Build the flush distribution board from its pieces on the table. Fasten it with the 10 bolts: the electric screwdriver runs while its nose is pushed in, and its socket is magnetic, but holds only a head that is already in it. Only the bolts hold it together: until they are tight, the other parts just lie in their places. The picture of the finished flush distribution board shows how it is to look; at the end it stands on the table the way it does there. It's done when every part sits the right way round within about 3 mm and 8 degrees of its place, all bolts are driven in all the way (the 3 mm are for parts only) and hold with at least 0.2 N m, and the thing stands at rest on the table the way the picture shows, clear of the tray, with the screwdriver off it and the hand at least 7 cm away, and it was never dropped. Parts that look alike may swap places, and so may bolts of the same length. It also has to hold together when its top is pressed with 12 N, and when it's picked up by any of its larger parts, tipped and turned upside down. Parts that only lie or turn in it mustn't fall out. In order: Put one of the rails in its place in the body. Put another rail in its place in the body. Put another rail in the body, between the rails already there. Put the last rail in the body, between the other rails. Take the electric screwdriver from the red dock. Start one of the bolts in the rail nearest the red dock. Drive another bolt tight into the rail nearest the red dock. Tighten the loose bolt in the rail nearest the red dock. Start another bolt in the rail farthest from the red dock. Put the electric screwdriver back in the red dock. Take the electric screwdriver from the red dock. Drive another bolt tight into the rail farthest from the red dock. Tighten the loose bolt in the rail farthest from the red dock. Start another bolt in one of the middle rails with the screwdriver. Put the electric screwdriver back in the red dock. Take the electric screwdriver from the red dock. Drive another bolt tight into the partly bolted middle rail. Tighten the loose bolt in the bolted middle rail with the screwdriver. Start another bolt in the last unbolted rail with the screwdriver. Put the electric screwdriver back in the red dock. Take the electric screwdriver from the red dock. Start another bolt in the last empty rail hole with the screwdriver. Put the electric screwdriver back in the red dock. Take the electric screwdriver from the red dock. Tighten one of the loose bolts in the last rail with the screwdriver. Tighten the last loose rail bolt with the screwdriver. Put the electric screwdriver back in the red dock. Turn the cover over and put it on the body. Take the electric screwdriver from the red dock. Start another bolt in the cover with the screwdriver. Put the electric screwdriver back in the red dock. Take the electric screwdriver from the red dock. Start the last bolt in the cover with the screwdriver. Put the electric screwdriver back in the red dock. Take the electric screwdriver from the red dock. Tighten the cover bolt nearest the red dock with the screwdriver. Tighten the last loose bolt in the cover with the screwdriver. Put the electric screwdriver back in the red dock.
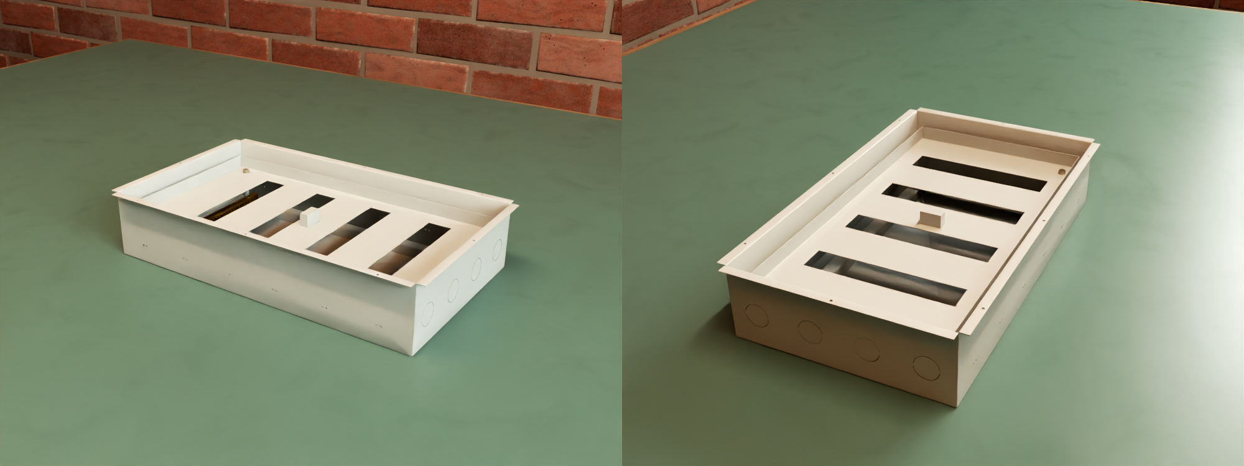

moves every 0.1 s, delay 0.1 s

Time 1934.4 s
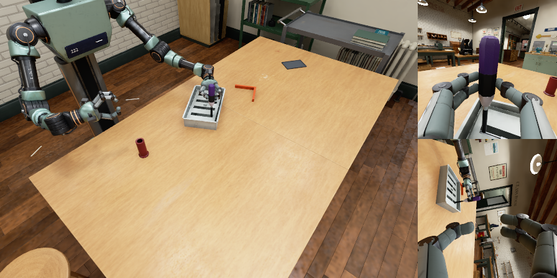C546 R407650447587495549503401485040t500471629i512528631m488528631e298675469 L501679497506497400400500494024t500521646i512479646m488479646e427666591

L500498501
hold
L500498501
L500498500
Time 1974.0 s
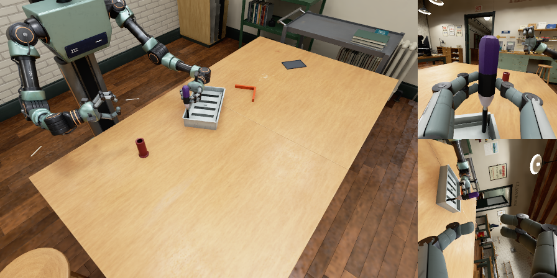C546 R407650447587495549503401485040t500471629i512528631m488528631e298675469 L471678492463496407407500537024t500520645i512479646m488479646e424667586

hold
hold
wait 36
L499501501
L499502501
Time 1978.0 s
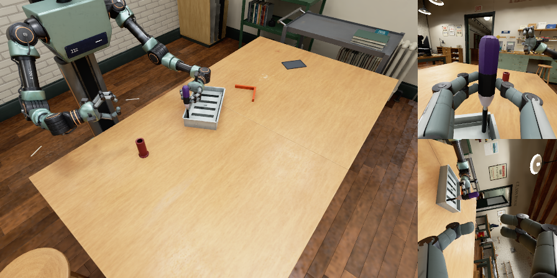C546 R407650447587495549503401485040t500471629i512528631m488528631e298675469 L471678492463496407407500537024t500520645i512479646m488479646e424667586

L499503501
L499505501
hold
L499504501
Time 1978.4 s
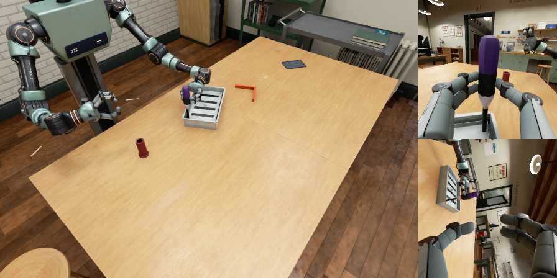C546 R407650447587495549503401485040t500471629i512528631m488528631e298675469 L471679492463495407407500537024t500520645i512479646m488479646e424667586

hold
hold
L499502501
L499501501
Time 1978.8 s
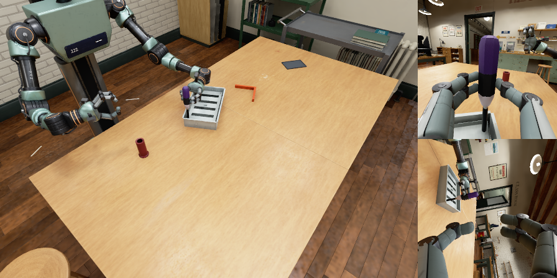C546 R407650447587495549503401485040t500471629i512528631m488528631e298675469 L471679492463495407407500537024t500520645i512479646m488479646e424667586

L499499501
L499498501
L499498501
hold
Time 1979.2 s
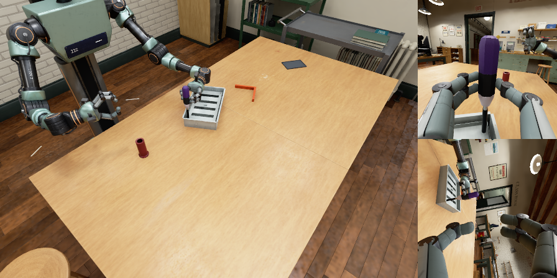C546 R407650447587495549503401485040t500471629i512528631m488528631e298675469 L471678492463496407407500537024t500520645i512479646m488479646e424667586

hold
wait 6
L499499501500499500500
L499499501500497500500
L499499501500496500500
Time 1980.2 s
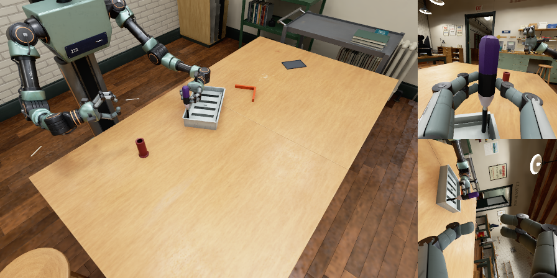C546 R407650447587495549503401485040t500471629i512528631m488528631e298675469 L471678492464496407407500536024t500520645i512479646m488479646e424667586

L498499501500496500500
hold
L499499501499501500500
L500498500499503500500
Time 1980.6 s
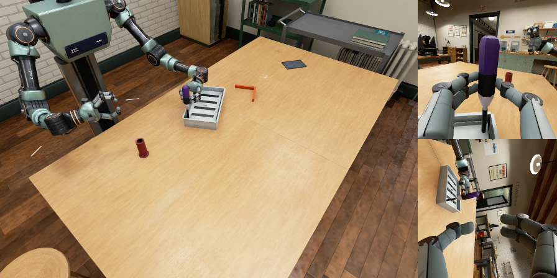C546 R407650447587495549503401485040t500471629i512528631m488528631e298675469 L471678492468496405405500532024t500520645i512479646m488479646e421670589

L500497500500503500500
L499496500
L499496500500501499500
L499495501
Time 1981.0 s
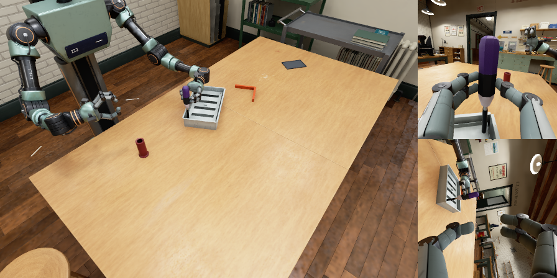C546 R407650447587495549503401485040t500471629i512528631m488528631e298675469 L471678492465496406406500535024t500520645i512479646m488479646e423668587

L499494501
hold
hold
hold
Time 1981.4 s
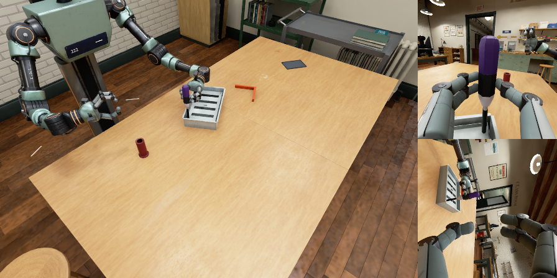C546 R407650447587495549503401485040t500471629i512528631m488528631e298675469 L471677492465496407406501535024t500520645i512479646m488479646e423668587

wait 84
L498497501
L499495501
L499491500
L499484499
L499479498500501499500
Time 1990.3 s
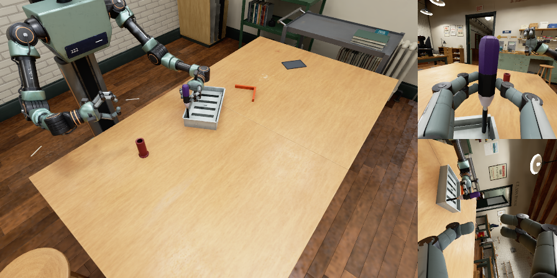C546 R407650447587495549503401485040t500471629i512528631m488528631e298675469 L471675491465496407407501535024t500520645i512479646m488479646e423668587

L499476498501501499500
L499477499501500499500
L499482501
L499488502
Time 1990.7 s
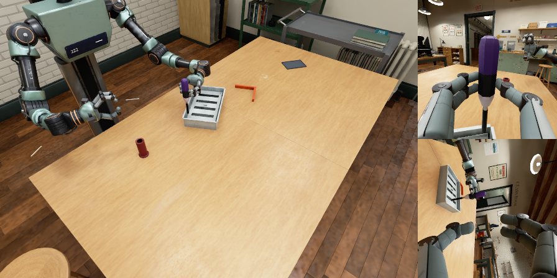C546 R407650447587495549503401485040t500471629i512528631m488528631e298675469 L471666490464498407407501536024t500520645i512479646m488479646e424668587

L499493503499500501500
L499497504498500502500
hold
hold
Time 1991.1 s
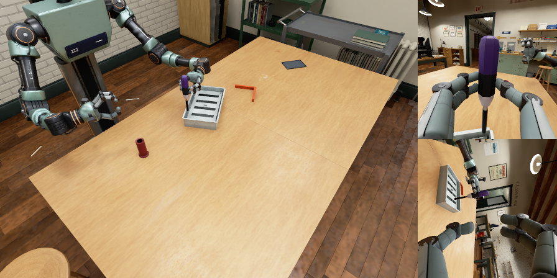C546 R407650447587495549503401485040t500471629i512528631m488528631e298675469 L471663491464496407407500536024t500520645i512479646m488479646e424668588

L498498501
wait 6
R499498501 L499497501
R499492501e502493500 L499491501i500519493e501492498
R499484501e502485500 L499483501e501484498
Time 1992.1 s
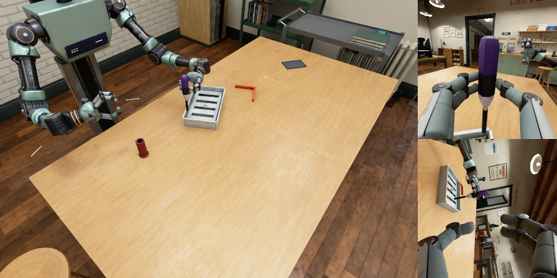C546 R407650447587495549503401485040t500471629i512528631m488528631e298675469 L471663491464496407407500536024t500520645i512479646m488479646e424668588

R498479501e502479500 L499478501e501478498
R498479501e502479500 L499478501e501478498
R499483501e502483500 L499482501e501481498
R500491501 L499491501
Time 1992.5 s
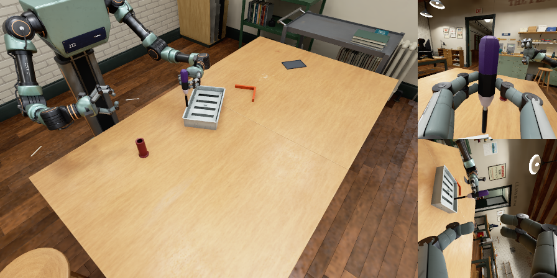C546 R407642447587495549503401485040t500471629i512528631m488528631e298667469 L471655491464496407407500536024t500520645i512479646m488479646e424660588

hold
hold
hold
R498498501
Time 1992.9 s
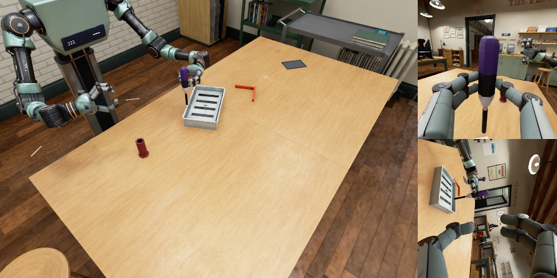C546 R408640447587495549503401485040t500471629i512528631m488528631e298665469 L471654491464496407407500536024t500520645i512479646m488479646e424658588

hold
hold
hold
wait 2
B502496500
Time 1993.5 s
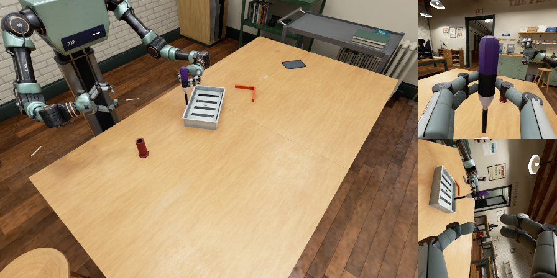C546 R407640447587495549503401485040t500471629i512528631m488528631e298665469 L471654491464496407407500536024t500520645i512479646m488479646e424658589

B508485499
B515470498
B520458498
B522453498
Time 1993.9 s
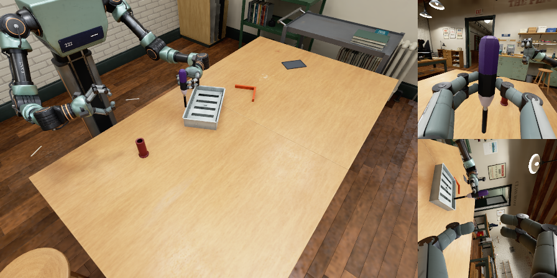C546 R405639439587496548503401486040t500471629i512528631m488528631e297665462 L469653483464495407407500536024t500520645i512479646m488479646e422658581

B522455498
B519461498
B513473499
B506488499
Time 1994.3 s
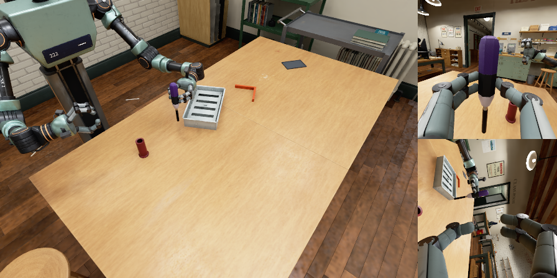C546 R398640416588495548503401485040t500471629i512528631m488528631e290665441 L463654459463496407407500537024t500520645i512479646m488479646e417658560

hold
hold
hold
hold
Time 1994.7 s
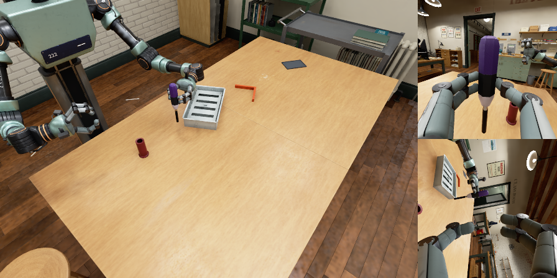C546 R398640416588495548503401485040t500471629i512528631m488528631e289666438 L463653460463496407407500537024t500520645i512479646m488479646e416658557

hold
hold
hold
hold
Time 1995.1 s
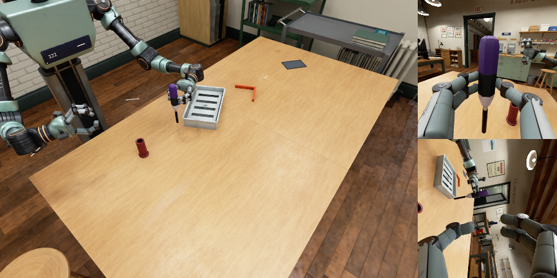C546 R398640415588495548503401485040t500471629i512528631m488528631e289665438 L462654458463496407407500537024t500520645i512479646m488479646e416658556

hold
hold
hold
hold
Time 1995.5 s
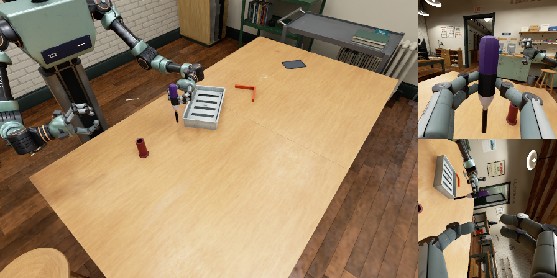C546 R398640415588495548503401485040t500471629i512528631m488528631e289665438 L463654459463496407407500537024t500520645i512479646m488479646e416658556

hold
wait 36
L496499499
L492499496501501501500
L484499492501503502500
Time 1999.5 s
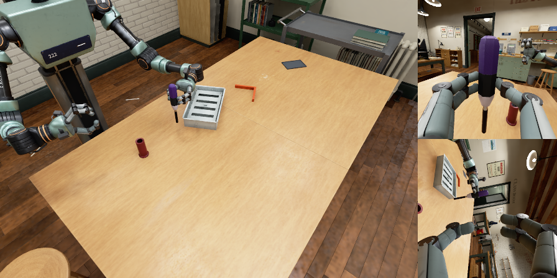C546 R398640415588495548503401485040t500471629i512528631m488528631e289665438 L462654458463496407407500537024t500520645i512479646m488479646e416658556

L476499488501504502500
L470497484500505501500
L465493481499506499500
L463491480498506497500
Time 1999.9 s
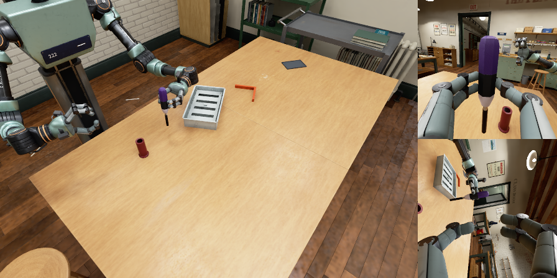C546 R398640415588495548503401485040t500471629i512528631m488528631e289665438 L451653452457496410410498543024t500520645i512479646m488479646e412661552

L462492481496507496500
L462496484497507497500
L462501485498507498500
L465505487500506500500
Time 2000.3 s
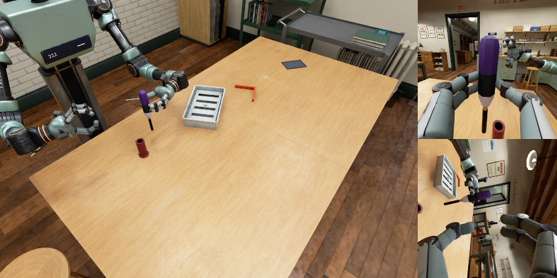C546 R398640415588495548503401485040t500471629i512528631m488528631e289665438 L434652444448495415415504552024t500520645i512479646m488479646e404663545

L469508490501506501500
L476508494502505502500
L485506497502503502500
L493503500
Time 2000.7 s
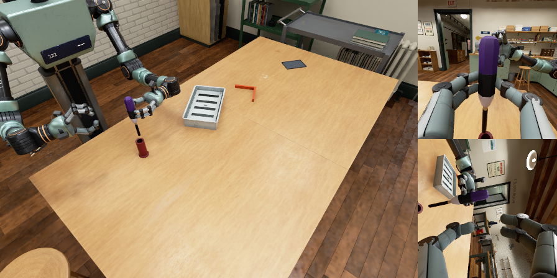C546 R398640415588495548503401485040t500471629i512528631m488528631e289665438 L422655439441495419419501559024t500520645i512479646m488479646e397665540

L497500501
hold
hold
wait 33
L499500501
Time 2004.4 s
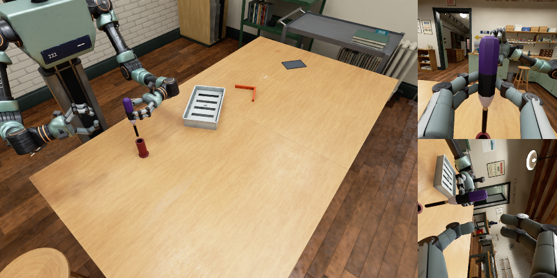C546 R398640415588495548503401485040t500471629i512528631m488528631e289665438 L421656439441495419419501559024t500520645i512479646m488479646e396665540

L500503501
L500509502
L500515502
L500522502
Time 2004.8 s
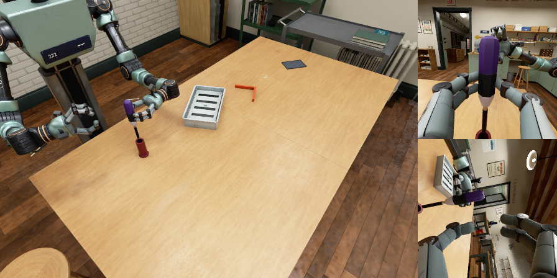C546 R398640415588495548503401485040t500471629i512528631m488528631e289665438 L421659439441495419419501559024t500520645i512479646m488479646e396665540

L500527501
L500530501
L500530501
L500527502
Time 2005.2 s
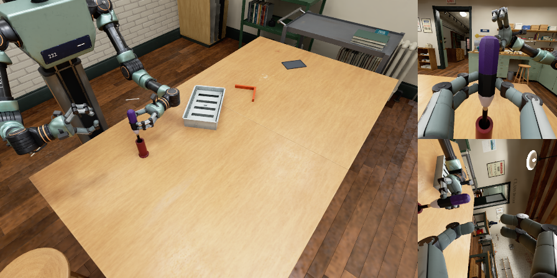C546 R398640415588495548503401485040t500471629i512528631m488528631e289665438 L421672439441495419419500559024t500520645i512479646m488479646e396665540

L500521502
L500514501
L499508501
L499503501
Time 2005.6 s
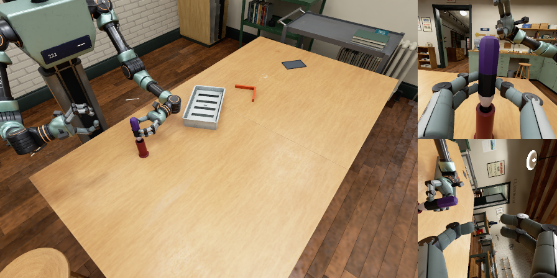C546 R398640415588495548503401485040t500471629i512528631m488528631e289665438 L421681439441495419419501559024t500520645i512479646m488479646e398663539

hold
hold
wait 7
L499499502
L499500502
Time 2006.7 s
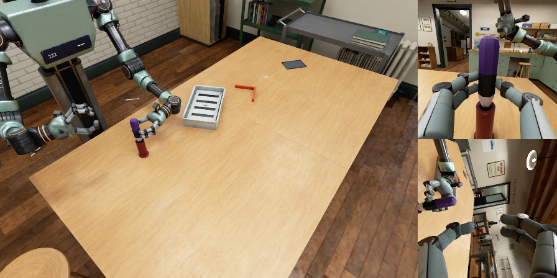C546 R398640415588495548503401485040t500471629i512528631m488528631e289665438 L421682439441496419419501559024t500520645i512479646m488479646e399663539

L500502502
L500503502
L499504502
L499504501
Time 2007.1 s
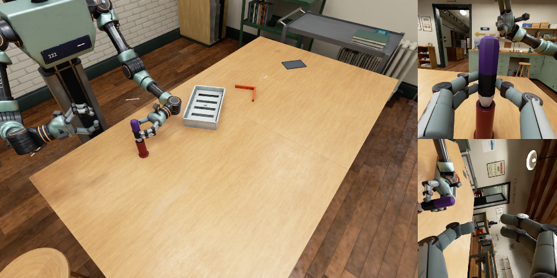C546 R398640415588495548503401485040t500471629i512528631m488528631e289665438 L421684439441496419419501559024t500520645i512479646m488479646e399663539

L499503501
L499502501t500478491m500517494
hold
L500499502t500485494i500512496m500511496
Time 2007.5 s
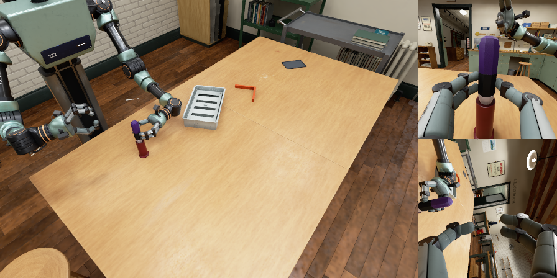C546 R398640415588495548503401485040t500471629i512528631m488528631e289665438 L421686439441495419419501559024t500520645i512479646m488479646e400662538

L500499502t500496499i500503499m500503499
Lt500501500i500499500m500499500
Lt500502500i500498500m500498500
Lt500503500i500497500m500497500
hold
